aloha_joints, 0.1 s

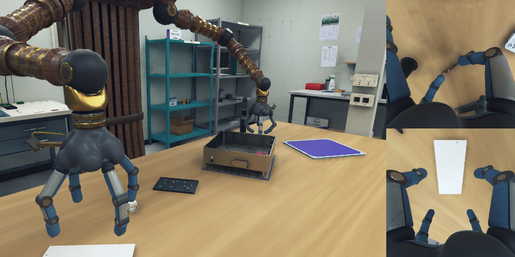R joints 58 62 -86 71 62 -85 -79, 735 -494 894, 0 0 -100, -5 100 0, 149, tips 0 -85 179, 84 0 179, 0 84 179, -84 0 179. L joints 86 81 -130 92 77 -51 -134, 462 633 798, 0 -1 -100, 84 54 -1, 54, tips 0 37 167, 145 0 158, 0 -37 167, -146 0 158. Torso joints 467. Base. Camera 1219 -706 1198, -67 70 -25, 72 70 1
[1.506, 1.410, -2.261, 1.613, 1.340, -0.896, -2.332, 0.28, 0.000, 0.037, 0.167, 0.145, 0.000, 0.158, 0.000, -0.037, 0.167, -0.146, 0.000, 0.158, 1.010, 1.078, -1.493, 1.241, 1.079, -1.480, -1.386, 0.76, 0.000, -0.085, 0.179, 0.084, 0.000, 0.179, 0.000, 0.084, 0.179, -0.084, 0.000, 0.179, 0.467, 0.000, 0.000, 0.000]

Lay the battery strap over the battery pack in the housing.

[1.507, 1.407, -2.264, 1.615, 1.329, -0.893, -2.323, 0.28, 0.000, 0.037, 0.167, 0.146, 0.000, 0.158, 0.000, -0.037, 0.167, -0.145, 0.000, 0.158, 1.010, 1.077, -1.493, 1.240, 1.079, -1.480, -1.386, 0.77, 0.000, -0.085, 0.179, 0.085, 0.000, 0.179, 0.000, 0.085, 0.179, -0.085, 0.000, 0.179, 0.467, 0.000, 0.000, 0.000]
